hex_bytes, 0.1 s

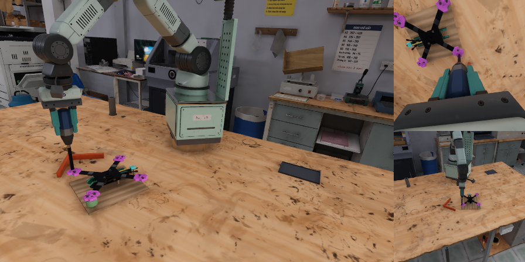R -368 270 632, 0 100 1, -80 1 -60, 34. Camera 1220, 3 37 93, 100 -7 0

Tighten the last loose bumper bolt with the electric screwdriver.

800800800800800800BE9
